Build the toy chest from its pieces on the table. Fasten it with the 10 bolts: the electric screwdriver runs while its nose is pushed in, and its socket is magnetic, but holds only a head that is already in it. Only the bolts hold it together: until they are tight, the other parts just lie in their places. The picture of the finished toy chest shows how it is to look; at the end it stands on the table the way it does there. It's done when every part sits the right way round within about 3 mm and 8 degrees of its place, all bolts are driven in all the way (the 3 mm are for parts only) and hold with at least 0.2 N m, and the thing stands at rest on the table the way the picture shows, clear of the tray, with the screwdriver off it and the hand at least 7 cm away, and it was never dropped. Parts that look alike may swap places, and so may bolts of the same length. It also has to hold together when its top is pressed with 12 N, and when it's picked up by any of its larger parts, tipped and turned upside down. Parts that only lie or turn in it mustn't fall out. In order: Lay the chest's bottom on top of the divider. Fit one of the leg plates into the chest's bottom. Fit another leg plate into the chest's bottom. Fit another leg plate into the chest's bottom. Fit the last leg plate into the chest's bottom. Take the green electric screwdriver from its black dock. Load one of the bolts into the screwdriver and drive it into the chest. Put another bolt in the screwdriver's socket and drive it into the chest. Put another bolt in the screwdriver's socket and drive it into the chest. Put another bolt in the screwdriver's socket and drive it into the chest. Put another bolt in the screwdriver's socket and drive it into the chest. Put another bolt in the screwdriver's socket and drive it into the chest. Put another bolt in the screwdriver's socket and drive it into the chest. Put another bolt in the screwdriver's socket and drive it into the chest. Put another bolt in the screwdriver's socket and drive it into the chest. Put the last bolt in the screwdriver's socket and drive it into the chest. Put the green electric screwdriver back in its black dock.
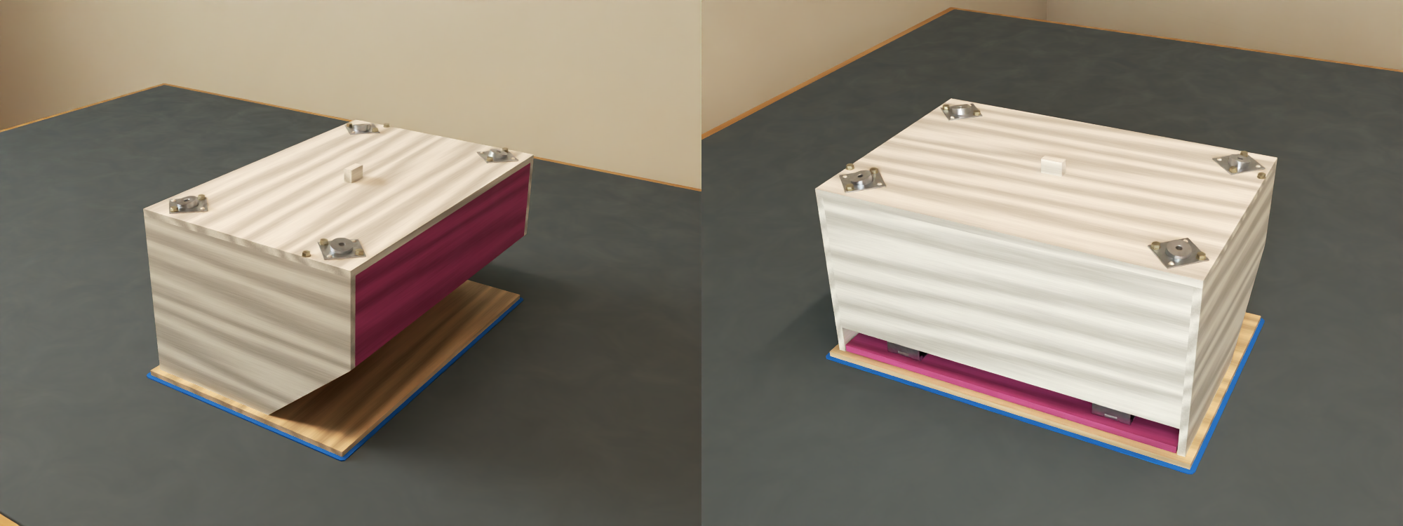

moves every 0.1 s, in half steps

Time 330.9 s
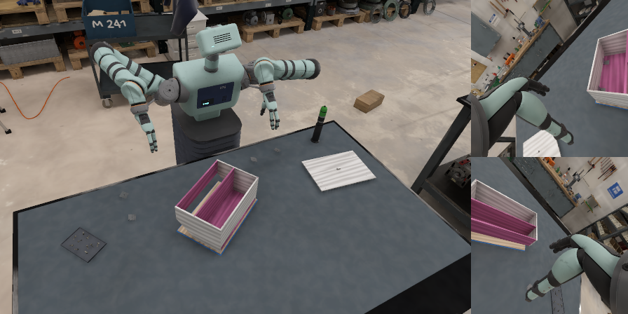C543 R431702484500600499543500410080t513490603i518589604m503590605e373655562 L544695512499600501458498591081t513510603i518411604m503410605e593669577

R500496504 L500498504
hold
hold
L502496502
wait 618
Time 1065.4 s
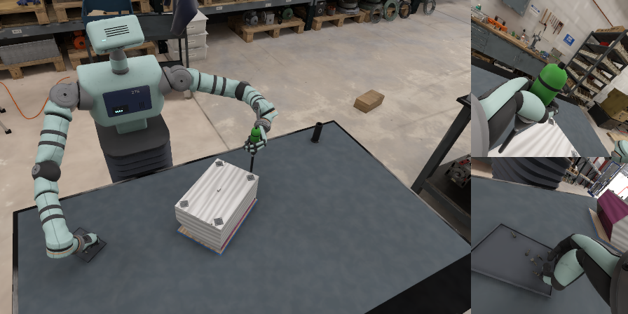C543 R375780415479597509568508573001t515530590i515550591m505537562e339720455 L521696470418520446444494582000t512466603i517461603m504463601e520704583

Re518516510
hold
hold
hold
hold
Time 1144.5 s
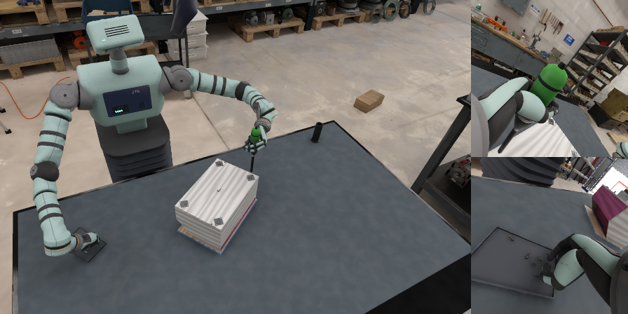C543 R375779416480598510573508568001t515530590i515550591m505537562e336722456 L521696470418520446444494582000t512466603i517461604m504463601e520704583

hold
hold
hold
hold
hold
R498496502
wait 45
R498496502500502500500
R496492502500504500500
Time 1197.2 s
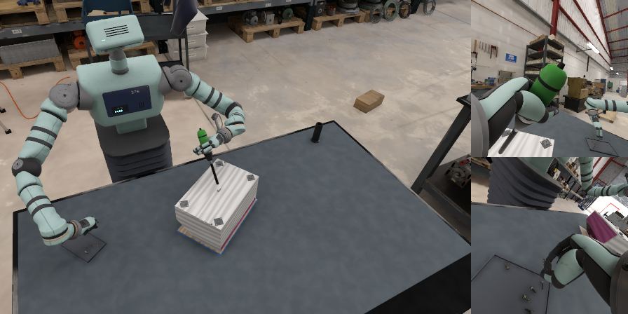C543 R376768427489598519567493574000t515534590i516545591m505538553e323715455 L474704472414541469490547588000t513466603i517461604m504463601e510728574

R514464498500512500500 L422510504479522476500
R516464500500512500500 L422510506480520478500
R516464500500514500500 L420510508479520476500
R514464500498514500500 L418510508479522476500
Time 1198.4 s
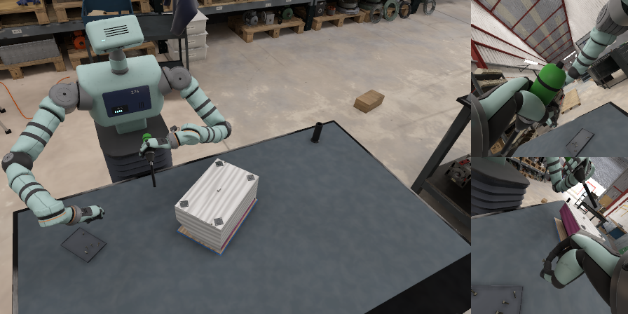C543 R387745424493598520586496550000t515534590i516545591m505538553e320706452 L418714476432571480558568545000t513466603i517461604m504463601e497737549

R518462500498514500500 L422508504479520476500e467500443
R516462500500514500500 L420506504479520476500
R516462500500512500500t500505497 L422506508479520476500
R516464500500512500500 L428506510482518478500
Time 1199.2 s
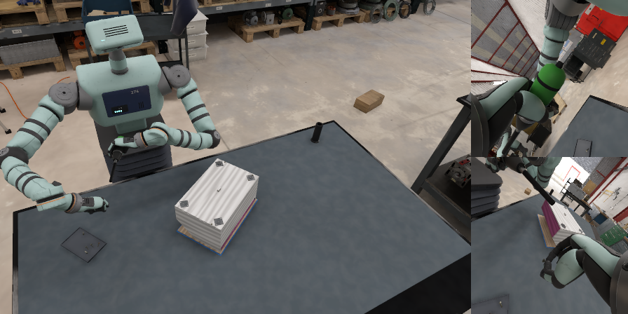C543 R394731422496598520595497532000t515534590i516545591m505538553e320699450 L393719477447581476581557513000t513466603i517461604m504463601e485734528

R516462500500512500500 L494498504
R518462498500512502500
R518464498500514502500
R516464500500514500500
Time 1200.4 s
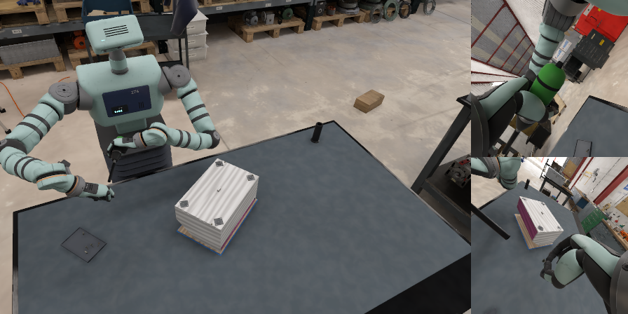C543 R404712419499598521600499507000t515534590i516545591m505538553e324688448 L392719477447581477581557512000t513466603i517461604m504463601e484734528

hold
hold
R500496504
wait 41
R500496504 L500494502498500500500i498520487
R500496508 L500496502496500506500
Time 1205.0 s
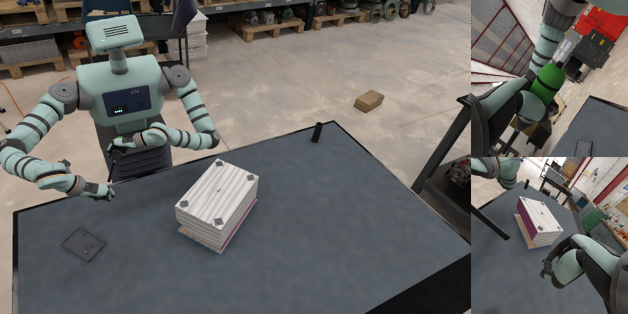C543 R404712420499598521600500507000t515534590i516545591m505538553e324688448 L392719477446581476581558512000t512466603i517461603m504463601e484734528

R500496516 L502496504494500514500
R499496524 L502498506490500522500i498519488
R499496530 L502500506489500526500
R499496530 L502500506489500528500e465550547
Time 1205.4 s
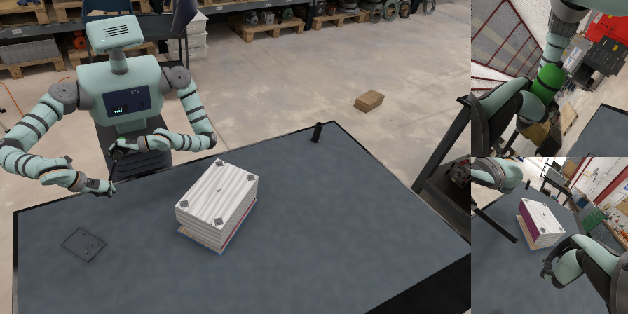C543 R404712424499598520600500506000t515534590i516545591m505538553e321688448 L392719477435570472572569508000t512466603i517462603m504463601e481742535

R501496530 L502500504489500524500
R499498530 L500500504492500518500
R497496530 L502498504496500510500
R499496532e486492504 L500496502498500504500
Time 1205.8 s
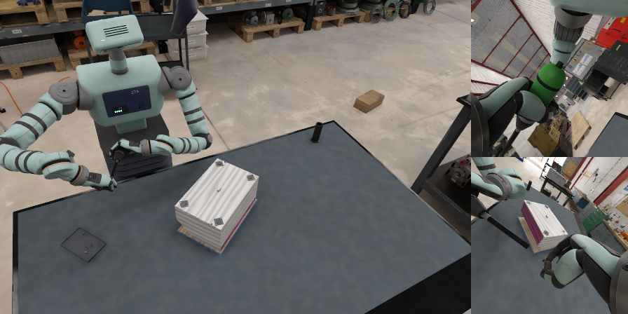C543 R403711431499598520600500506000t515534590i516545591m505538553e318688449 L392719477425558468560580503000t512466603i517462603m504463601e475749542

R501496530500500500500t501505497 L500496502
R499496526
R499496524
R500496518
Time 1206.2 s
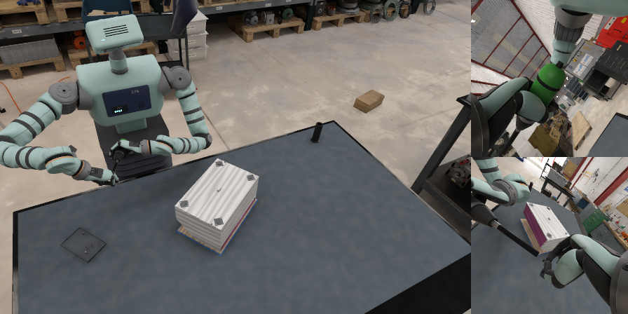C543 R403711436499598520600499506000t515534590i516545591m505538553e315687450 L392719477425558468560580503000t512466603i517462603m504463601e474749542

R502498514
R500498510
hold
R500496504
hold
Lt507480491
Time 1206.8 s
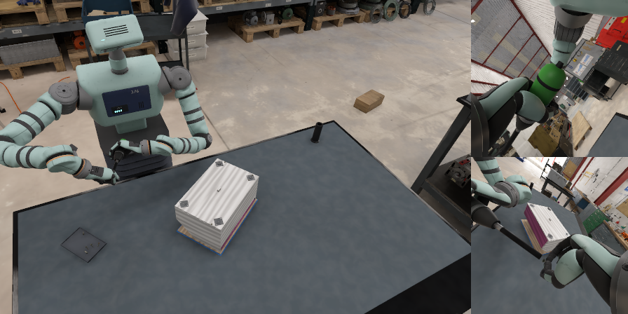C543 R403711437499598520600499506000t515534590i516545591m505538553e314687450 L392719477425558468560580503000t512466603i517461603m504463601e474749542

hold
hold
hold
hold
hold
hold
hold
hold
Li498518489
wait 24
R502496508
R502496512
R500498510
R500498508
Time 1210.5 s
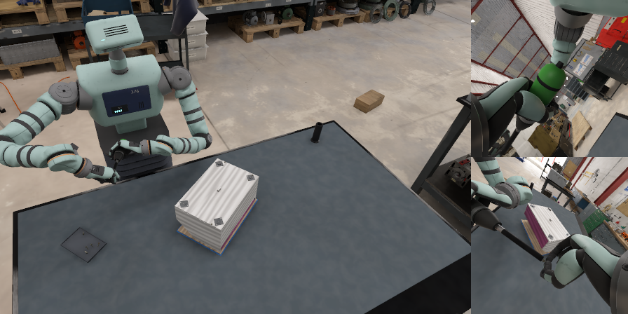C543 R403711438499598520600499506000t515534590i516545591m505538553e314687450 L392719477425558468560580503000t512466603i517461603m504463601e474749542

hold
R498496504
R500496504
hold
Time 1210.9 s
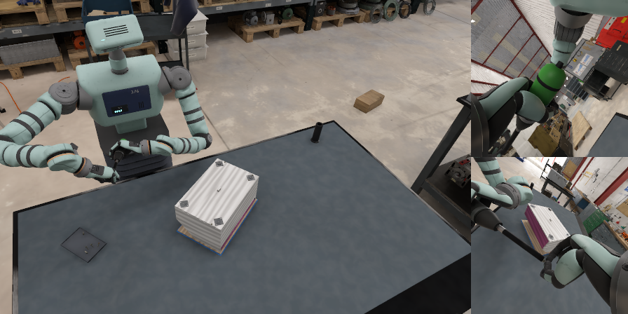C543 R403711438499598520600499506000t515534590i516545591m505538553e314687451 L392719477425558468560580503000t512466603i517461603m504463601e474749542

R504498504
hold
R500498504500500496500
R498496504500500494500
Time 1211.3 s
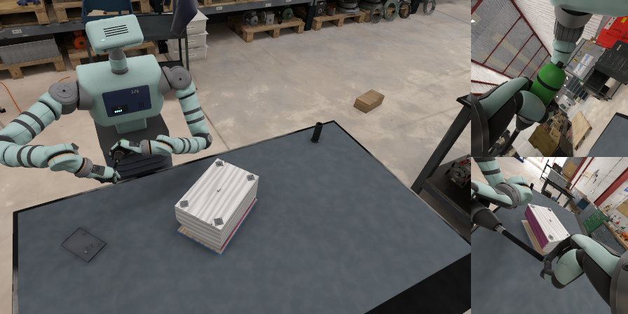C543 R404712438500598520600498506000t515534590i516545591m505538553e314688451 L392719477425558468560580503000t512466603i517461603m504463601e474749543

R498496504500500492500
R498496504500500492500
R500498504500500492500
hold
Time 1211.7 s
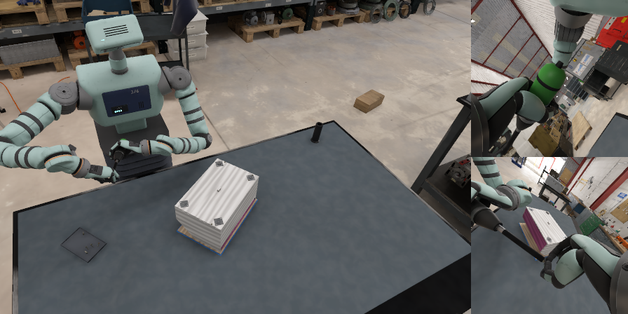C543 R403711439505598520600493506000t515534590i516545591m505538553e312689452 L392719477425558468560580503000t512466603i517461603m504463601e474749543

R502496504500500502500
R504498504500500508500
R502498504498500510500
R500496504498500512500
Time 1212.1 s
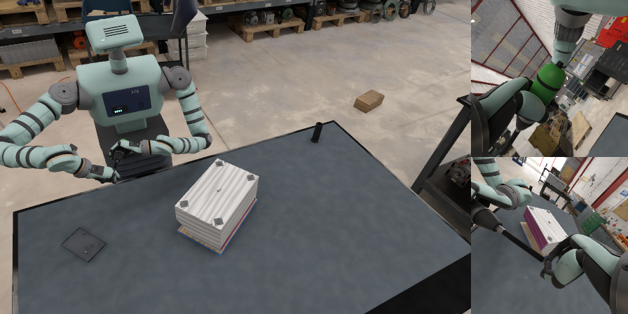C543 R404712439502598520600496506000t515534590i516545591m505538553e313688451 L392719477425558468560580504000t512466603i517461603m504463601e474749543

R500496504498502512500
R500496504500502512500
R500496504500500512500
R502496504498500508500
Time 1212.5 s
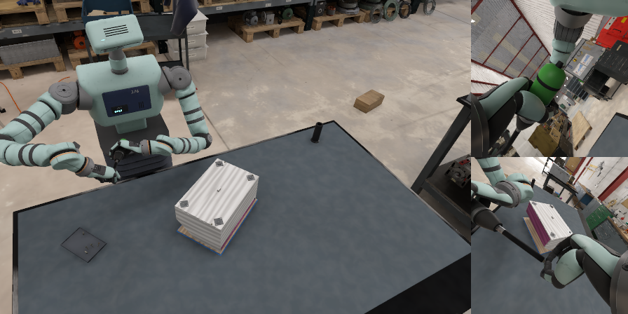C543 R403712439493598520600506506000t515534590i516545591m505538553e316685450 L392719477425558468560580503000t512466603i517461603m504463601e474749542

R502496504498500500500
R502496504500500492500
R500496504502500490500
R498498504500500490500
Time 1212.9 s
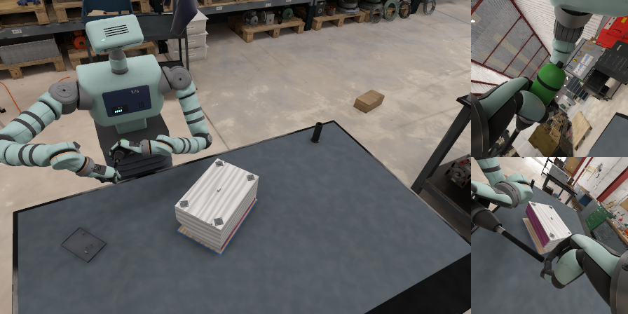C543 R404711439496598520600502506000t515534590i516545591m505538553e315686450 L392719477425558468560580503000t512466603i517461603m504463601e474749543

Lt507480491
Li498518489
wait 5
R500496504
hold
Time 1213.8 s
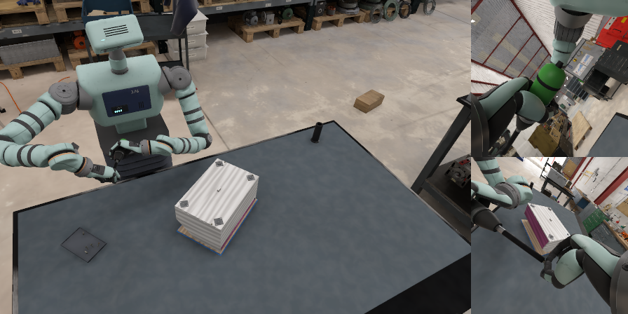C543 R404711439499598520600500506000t515534590i516545591m505538553e314687451 L392719477425558468560580503000t512466603i517461603m504463601e474749543

hold
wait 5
R500498502
R500498500
R502496498
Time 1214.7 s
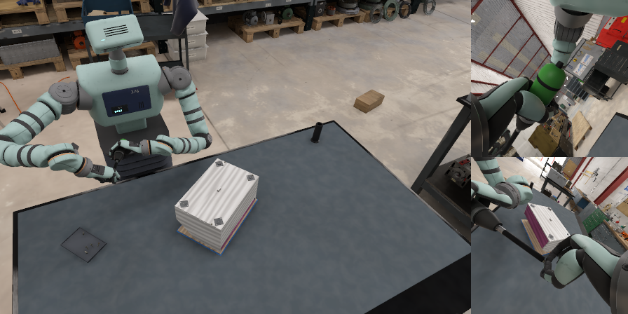C543 R404712438499598520600500506000t515534590i516545591m505538553e314687451 L392719477425558468560580503000t512466603i517461603m504463601e474749542

R502496498
R502496500
hold
R500496502
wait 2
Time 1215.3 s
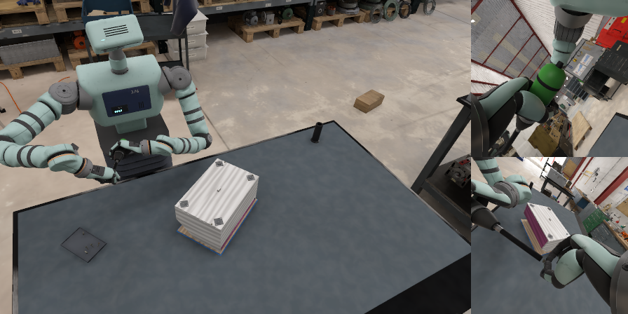C543 R404711438499598520600500506000t515534590i516545591m505538553e315687450 L392719477425558468560580503000t513465603i518460604m504463601e474749542

hold
hold
hold
hold
hold
hold
hold
hold
hold
hold
hold
hold
hold
hold
Li498518490
hold
hold
Li498519488
hold
hold
Li498519489
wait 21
R500496504500500498500
R500496504502504496500
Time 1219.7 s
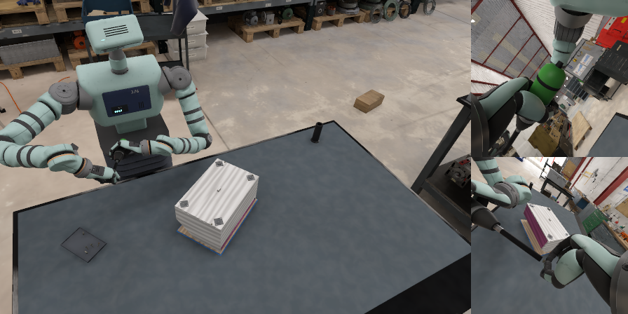C543 R404711438500598520600499505000t515534590i516545591m505538553e314687450 L392719477425558468560580503000t513465602i518460604m504463601e474749542

R500498506502508494500
R500498506500510492500
R498496506500508492500
R498498506502506494500
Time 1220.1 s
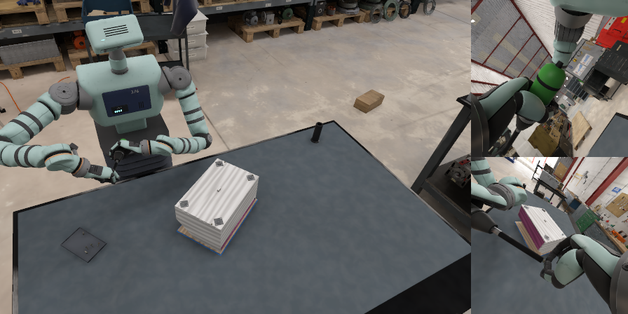C543 R404711438507598521600493499000t515534590i516545591m505538553e311688452 L392719477425558468560580503000t513465602i518460604m504463601e474749542

R500498506
R502496506500500500500
R502496506
hold
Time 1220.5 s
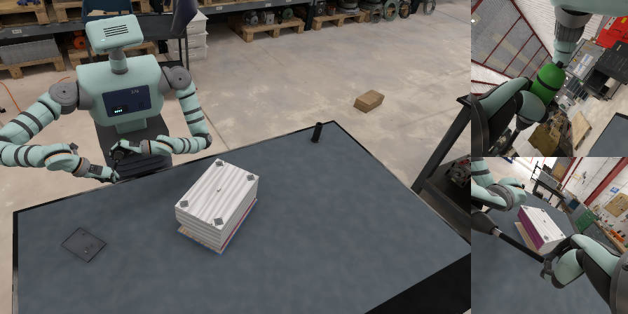C543 R404711439507597521600493498000t515534590i516545591m505538553e311689452 L392719477425558468560580503000t513465602i518460604m504463601e474749542

R498496504 Lt506481492
hold
R500498504
R502498504
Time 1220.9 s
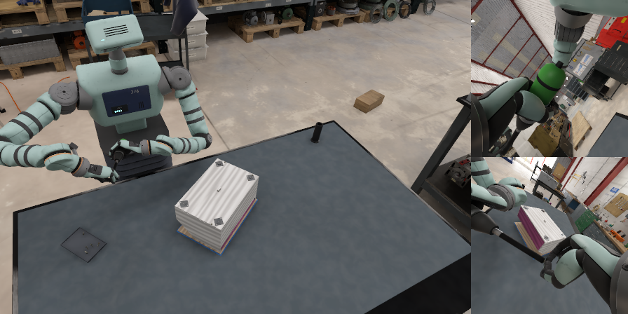C543 R403712439507597521600493498000t515534590i516545591m505538553e310689452 L392719477425558468560580503000t513465603i517460604m504463601e474749542

R504496504
R502496502500500496500
R498496502500500494500
R496496504500500492500
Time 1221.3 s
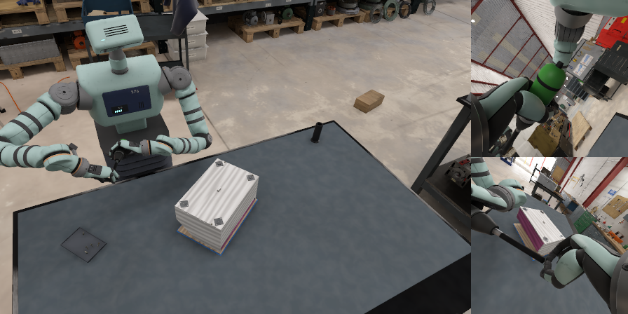C543 R403711439510597521599490498000t515534590i516545591m505538553e310689453 L392719477425558468560580503000t513465603i517460604m504463601e474749542

R498496504500500492500
R500498502500500494500
R502498502500500494500
R504498504500500500500
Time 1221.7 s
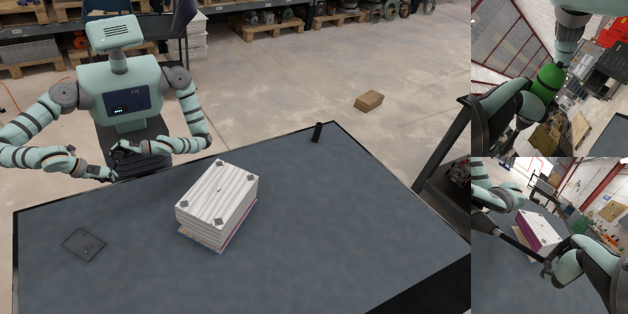C543 R403711439515597521599485498000t515534590i516545591m505538553e308691453 L392719477425558468560580503000t513465603i517460604m504463601e474749542

R504496504500500508500
R502496504498500512500
R500496504498500512500
R500496504498500510500
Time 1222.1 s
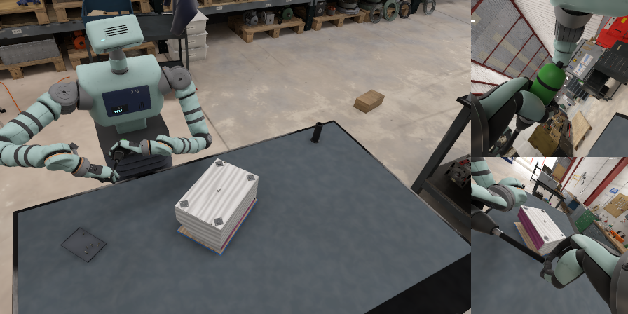C543 R404711439507598521600493498000t515534590i516545591m505538553e310689452 L392719477425558468560580503000t513465603i517460604m504463601e474749542

R500496504498502510500
R500496504500502512500
R502498504500500510500
R504496504500500502500
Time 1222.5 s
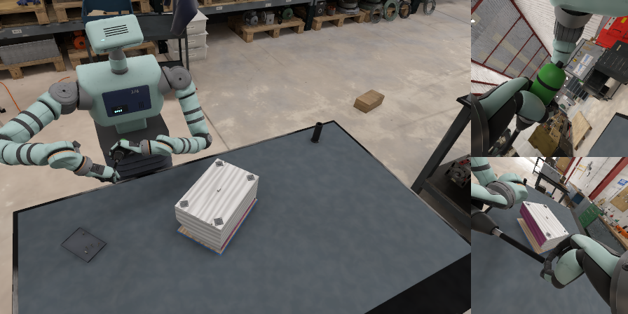C543 R403712439500598521600500498000t515534590i516545591m505538553e312686451 L392719477425558468560580503000t513465603i517460604m504463601e474749542

R502496504500500494500
R498498504500500490500
R496498504500500488500
hold
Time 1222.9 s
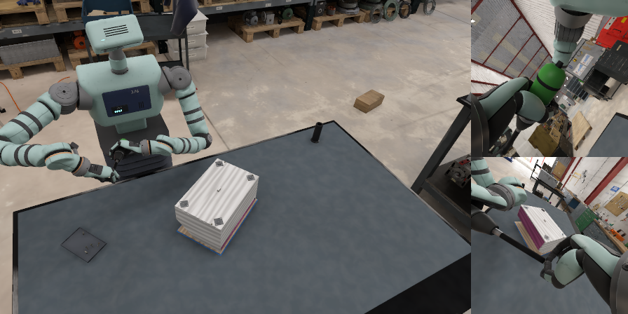C543 R403712439507598521600493498000t515534590i516545591m505538553e310688452 L391719477425558468560580503000t513466603i517460604m504463601e474749543

hold
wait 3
R500496504
hold
hold
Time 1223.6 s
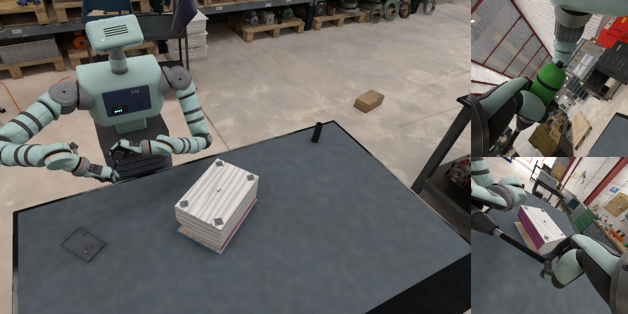C543 R403711439507598521600493498000t515534590i516545591m505538553e310689452 L392719477425558468560580503000t513466603i517460604m504463601e474749543

hold
hold
hold
hold
Li498520488
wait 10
Rt501503498i500497498
Rt500501500i500499500
Rt500499500i500501500
Rt500498500i500502500
Rt500497500i500503500
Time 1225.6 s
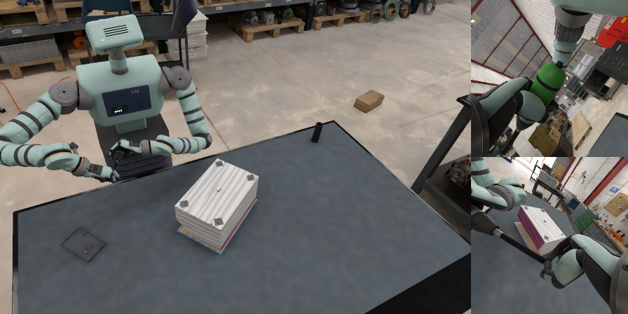C543 R403711439507598521600493498000t515533590i516545591m505538553e310689452 L392719477425558468560580503000t513466603i517461604m504463601e474749542

Rt500496500i500503500
Rt500494501i499505500m500499503
Rm500499506
Rt500497500m500499506
